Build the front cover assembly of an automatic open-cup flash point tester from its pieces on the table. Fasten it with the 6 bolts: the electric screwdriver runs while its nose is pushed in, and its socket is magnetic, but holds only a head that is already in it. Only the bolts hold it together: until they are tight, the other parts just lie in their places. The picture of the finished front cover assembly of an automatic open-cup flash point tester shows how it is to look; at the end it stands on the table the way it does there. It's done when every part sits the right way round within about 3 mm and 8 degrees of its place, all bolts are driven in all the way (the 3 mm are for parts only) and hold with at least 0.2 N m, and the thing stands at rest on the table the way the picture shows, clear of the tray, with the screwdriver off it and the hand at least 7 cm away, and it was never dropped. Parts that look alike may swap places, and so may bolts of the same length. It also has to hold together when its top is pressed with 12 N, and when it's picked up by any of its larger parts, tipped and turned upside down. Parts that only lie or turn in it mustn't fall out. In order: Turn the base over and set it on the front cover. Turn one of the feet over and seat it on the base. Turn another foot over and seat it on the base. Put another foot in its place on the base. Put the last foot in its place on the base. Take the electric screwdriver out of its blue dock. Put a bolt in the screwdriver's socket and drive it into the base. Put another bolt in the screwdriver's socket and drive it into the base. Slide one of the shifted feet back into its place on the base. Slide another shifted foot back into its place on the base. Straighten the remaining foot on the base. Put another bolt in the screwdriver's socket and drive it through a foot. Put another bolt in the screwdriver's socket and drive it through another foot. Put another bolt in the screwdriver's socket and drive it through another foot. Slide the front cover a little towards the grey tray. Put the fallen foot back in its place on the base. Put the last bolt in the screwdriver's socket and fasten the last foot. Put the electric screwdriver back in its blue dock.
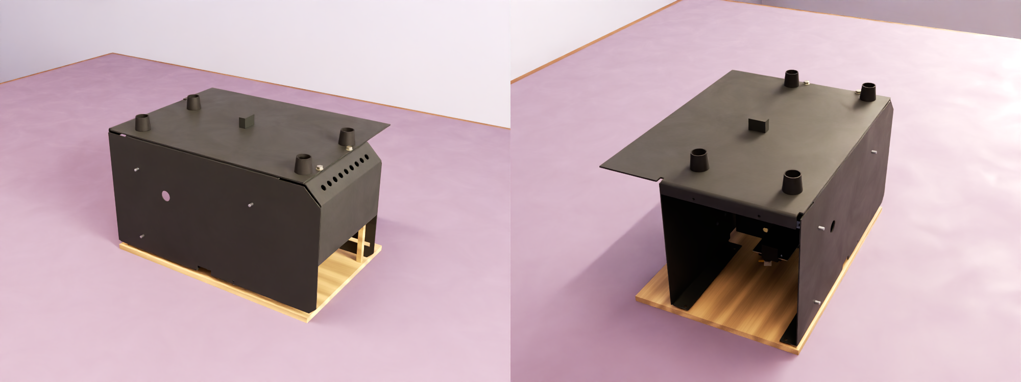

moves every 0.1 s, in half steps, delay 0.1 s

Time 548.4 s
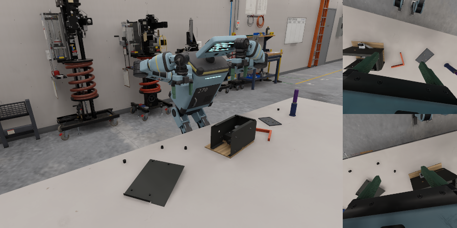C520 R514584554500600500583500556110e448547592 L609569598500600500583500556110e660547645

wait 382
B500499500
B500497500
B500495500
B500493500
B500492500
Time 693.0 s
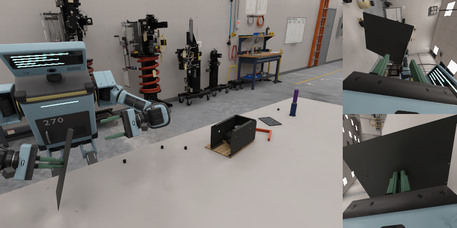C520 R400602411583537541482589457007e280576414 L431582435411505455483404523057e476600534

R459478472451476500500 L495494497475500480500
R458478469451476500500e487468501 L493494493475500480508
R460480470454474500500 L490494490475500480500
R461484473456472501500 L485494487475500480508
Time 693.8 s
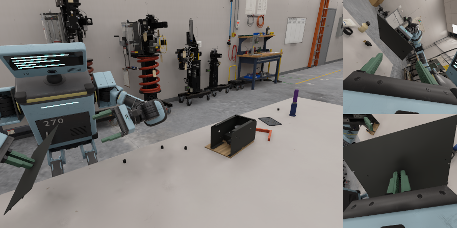C520 R381595398565569533513532406007e276564414 L427579431414514452457430557091e474600529

R464486478462464505500 L479496481480500484500
R466486479464462507500 L476498481481502485500
R469484481465460508500 L479494481481502485500
R471486482467460509500 L479496481481502485500
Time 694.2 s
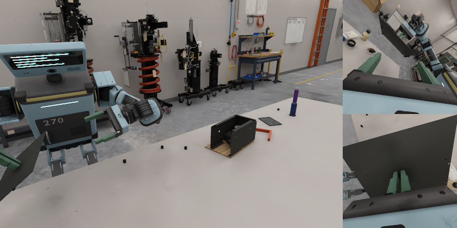C520 R373592393553580527540505408007e277560415 L422578426415517451450446568098e473599524

R473488483467460509500 L479496481481502485500
R473486483469458510500 L479496478481502482505
R473486483470456511500e512476504 L479494478479504481500
R473488483472456512500 L478496480479504481497
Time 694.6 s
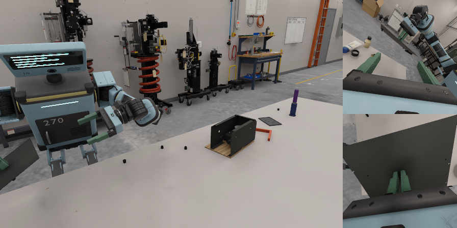C520 R367590389539590520567487427007e279556415 L417577422416521449445463575103e470598519

R473490483476454513500 L481496482479504481500
R474492485478454514500 L483496486478504480500
R477492487478454514500 L488498489478506480500
R478492490480452515500 L492498494481506482500
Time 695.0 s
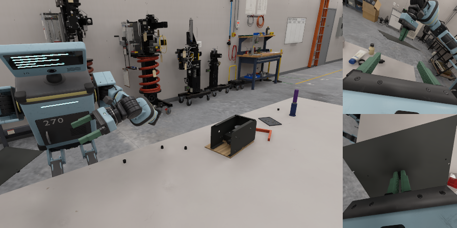C520 R361589386524596513589483458007e282552416 L413576417418525448444484581100e468597515

R478492490481452516500 L495498497485504487500
R481492489483452517500 L497500498491502492500
R482492490486452517500e517484504 L498500499
R486494493490450515500 Le502494504
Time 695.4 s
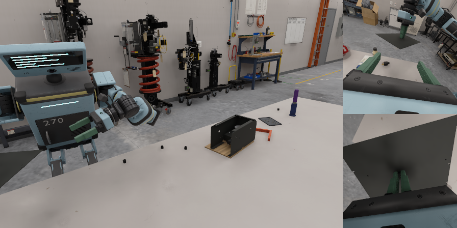C520 R356588383509600505600492496007e285550416 L411576416419527448446499584100e467596513

R487494494494448508500
R492492494498448503500
R491498496499450502500 L500504500500500500500
R495494497499456502500
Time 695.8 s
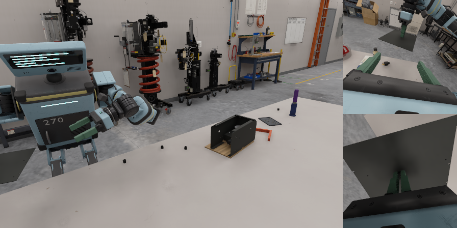C520 R354587381501600501595499530007e287548417 L411576416419527448446500584100e468595513

R498494499499468502500
R502494501500480500500
hold
R499496502500498500500
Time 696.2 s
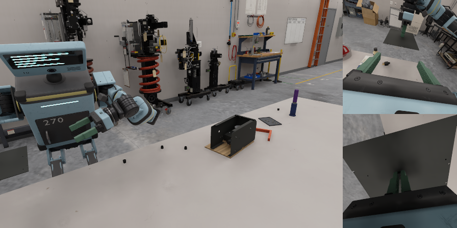C520 R353587381500600501581500558007e287549416 L411576416419527448446500584100e468595513

hold
hold
R500496500
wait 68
B500503502
B499509506
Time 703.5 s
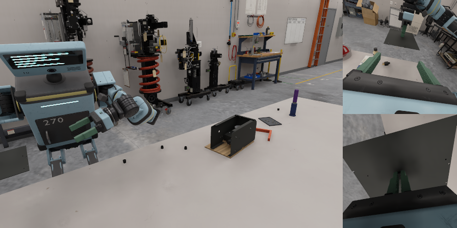C520 R353587381500600501581500559007e287549416 L411576416419527448446500584100e468595513

B498517512
B497524517
B497529521
B497530521
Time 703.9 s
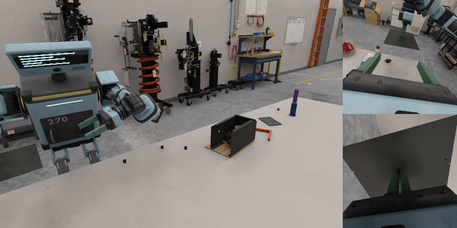C520 R363587385500600501579499561007e296549419 L420576422421527445443500582100e474595521

B497527519
R498496499498500499500 L497500501 B497521516
R496496499 B498514511
hold
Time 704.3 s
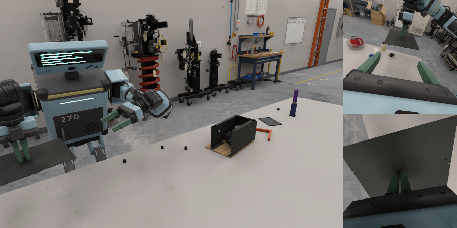C520 R383587394499600501575500566007e313549423 L438576435424527441438500579100e485595536

B500501500
B500501499
B500504500
B500506500
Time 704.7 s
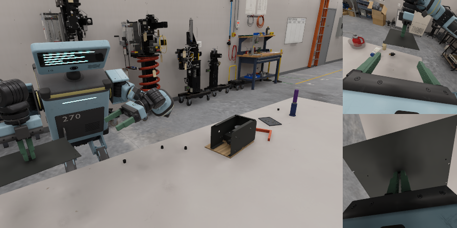C520 R384587395500600501575499566007e315549424 L439576436425527440438500578100e486595538

B500508500
B500510500
B500511500
B499513500
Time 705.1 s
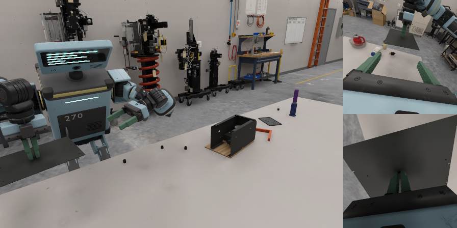C520 R387587397500600501575500567007e318549426 L442576438425527440438500578100e489595540

B499514500
B499516500
B500517500
B500519500
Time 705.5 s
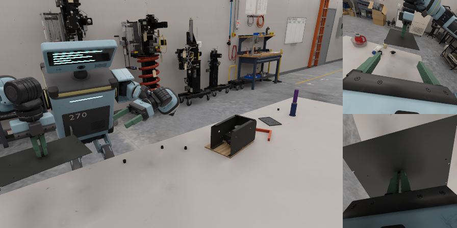C520 R392587401500600501575500567007e323549430 L447576442425527440438500578100e494595544

B500520500
B499522500
B499523500
B499525500
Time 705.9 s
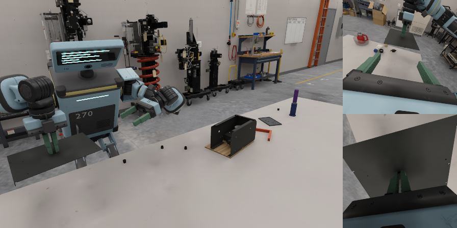C520 R399587406500600501575500567007e330549434 L454576446425527440438500578100e501595549

B499526500
B499527500
B499528500
B500530500
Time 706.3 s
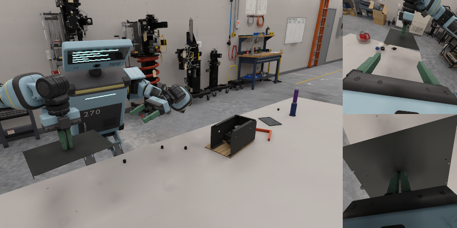C520 R409587412500600501575500567007e339549441 L463576453425527440438500578100e510595555

B500531500
B499532500
B499533500
B499534500
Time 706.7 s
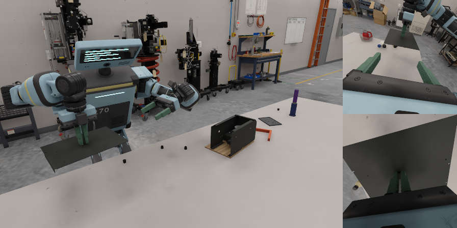C520 R420587420500600501575500567007e350549449 L475576461425527440438500578100e521595563

B499535500
B499535500
B499536500
B499537500
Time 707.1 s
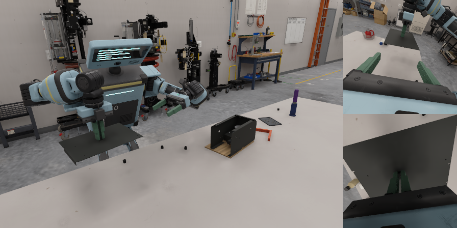C520 R432587429500600501575500567007e363549458 L487576470425527440438500578100e534595572

B499538500
B499539500
B499539500
B499539500
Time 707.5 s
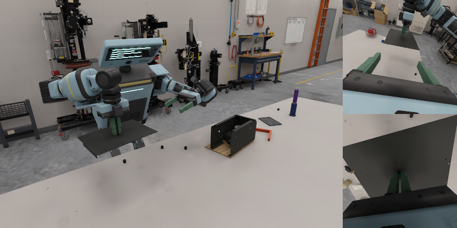C520 R446587438500600501575500567007e376549467 L501576479425527440438500578100e547595581

B498540500
B498541500
B499541500
B499540500
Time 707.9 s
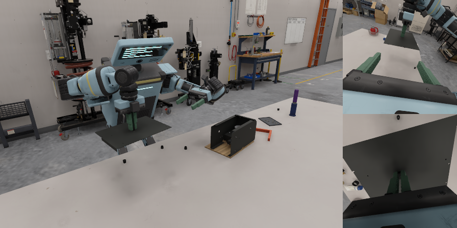C520 R458587447500600501575499567007e390549477 L513576488425527440438500578100e561595592

B499540500
B499541500
B499541500
B499540500
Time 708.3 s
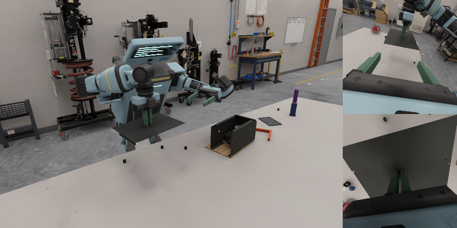C520 R474587459500600501575499567007e405549488 L529576500425527440438500578100e576595602

B499540500
B499541500
B499540500
B499540500
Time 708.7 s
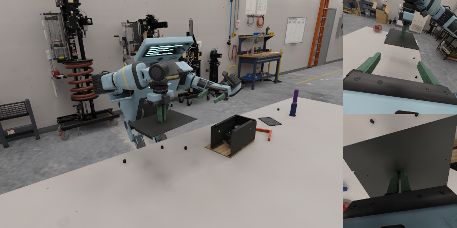C520 R489587469500600501575500567007e419549498 L544576510425527440438500578100e590595612

B499539500
B499539500
B499538500
B499538500
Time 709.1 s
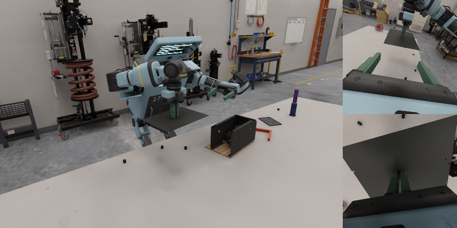C520 R503587479500600501575500567007e434549508 L558576520425527440438500578100e605595622

B499537500
B499536500
B499535500
B499534500
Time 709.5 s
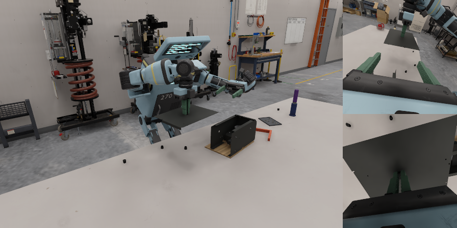C520 R515587487500600501575500567007e447549517 L570576528425527440438500578100e618595631

B499533500
B499532500
B499531500
B499530500
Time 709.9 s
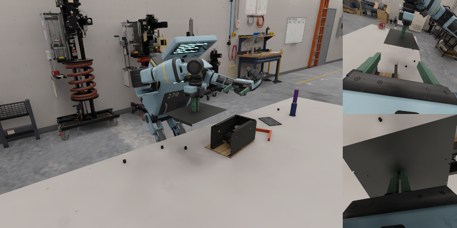C520 R528587497500600501575500567007e459549526 L583576538425527440438500578100e630595640

B499529500
B499527500
B499526500
B499525500
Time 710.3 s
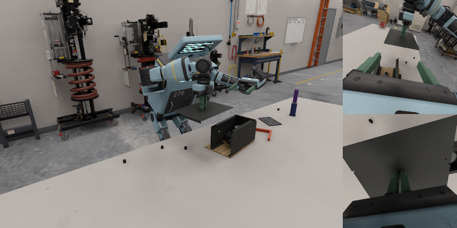C520 R539587504500600501575500567007e469549533 L594576545425527440438500578100e640595647

B499524500
B500522500
B500521500
B499519500
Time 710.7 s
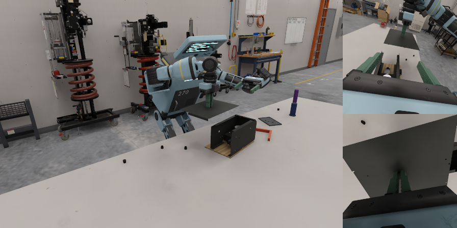C520 R547587511500600501575500567007e478549539 L602576551425527440438500578100e649595653

B499517500
B500516500
B500515500
B500513500
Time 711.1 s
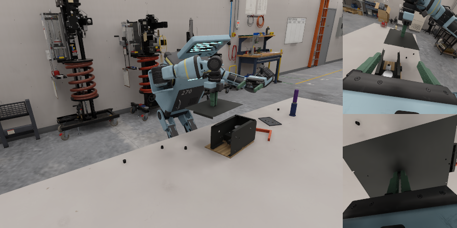C520 R553587515500600501575500567007e484549544 L608576556425527440438500578100e655595658

B499511500
B499510500
B500508500
B500506500
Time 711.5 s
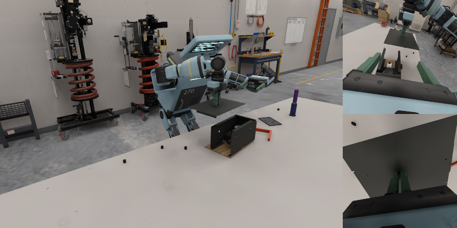C520 R558587518500600501575500567007e488549547 L613576559425527440438500578100e659595661

B500505500
hold
hold
hold
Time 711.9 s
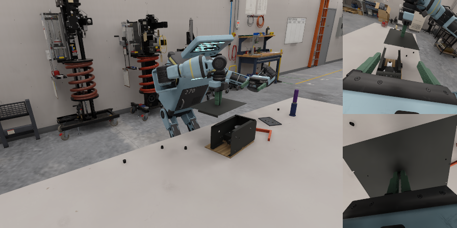C520 R560587519500600501575500567007e490549548 L614576560425527440438500578100e661595662

hold
hold
hold
hold
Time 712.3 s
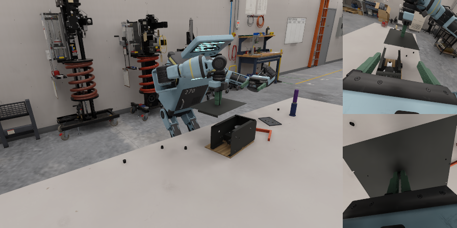C520 R559587519500600501575500567007e490549548 L614576560425527440438500578100e661595662

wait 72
R507502505
R515510510
R531524519500498500500
R547536527
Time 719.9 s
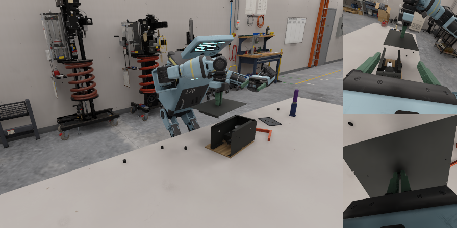C520 R561588520500600501575500567007e491549548 L614576560425527440438500578100e661595662

R558550533500498500500
R560556532500498500500
R551556528500496500500
R538552522
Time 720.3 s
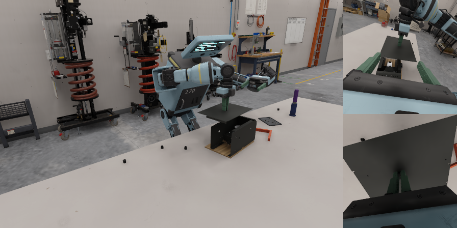C520 R573599526500600501574500568007e499554548 L614576560425527440438500578100e661595662

R524546514
R513538509
R505522503
R502512501
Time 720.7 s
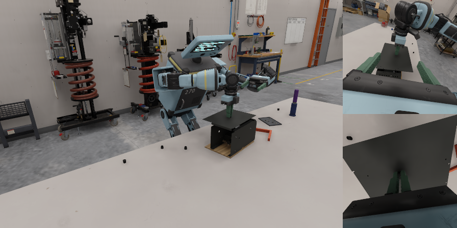C520 R578609530500600501573499569007e504559548 L614576560425527440438500578100e661595662

R500502500
hold
hold
hold
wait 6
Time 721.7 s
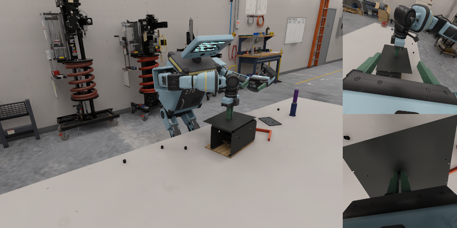C520 R579612530500600501573499569007e504560548 L614576560425527440438500578100e661595662

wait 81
R501498503
R501500503
R498504503
R496504502499500502500
R497504501
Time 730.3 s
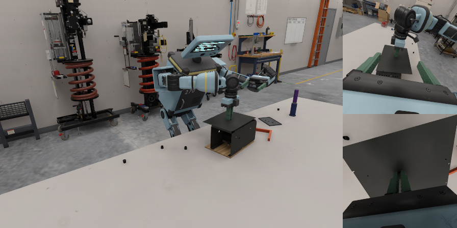C520 R579614530500600501573500569007e504561548 L614576560425527440438500578100e661595662

R499502502
R499500502
R500502500
R500504500
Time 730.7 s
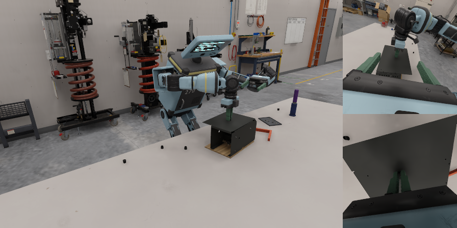C520 R578614530499600500573501569007e504561547 L614576560425527440438500578100e661595662

R500496500500500500500
hold
hold
hold
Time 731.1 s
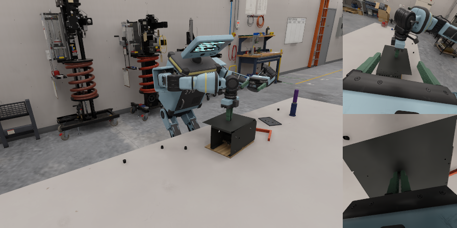C520 R578615530499600500573501569007e504561547 L614576560425527440438500578100e661595662

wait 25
R499498502501500498500
hold
R497500501
hold
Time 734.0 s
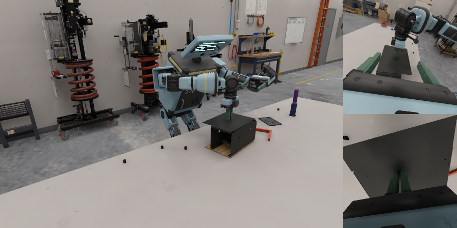C520 R578615530500600500573500569007e503561547 L614576560425527440438500578100e661595662

R500500500
R501498498
hold
R501500498
